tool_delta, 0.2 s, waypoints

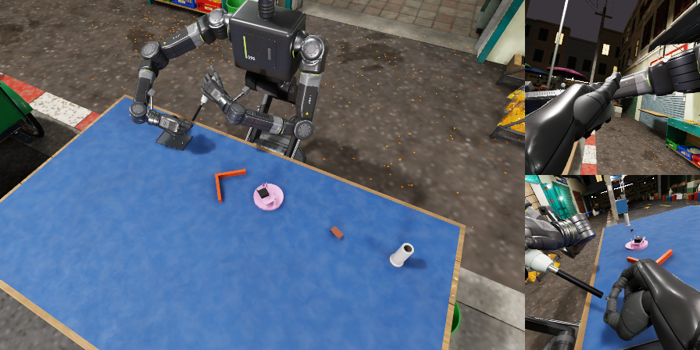R -323 958 974, 69 58 44, 64 -18 -75, 0, tips 18 38 106, 19 51 108, 7 45 63, -11 43 56, -22 42 51. L -226 844 1134, -21 28 94, 73 68 -4, 0, tips 66 -95 79, 22 -50 89, 5 -46 85, -11 -41 79, -29 -47 75. Base. Camera 1065, -1 81 59, 100 1 0

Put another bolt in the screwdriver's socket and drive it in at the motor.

R499501500500500500500t502506497i501494497m500500500r500500500l500500500 L499498500500499500500t499500502i500501495m500500495r500499495l500500499 B500500500
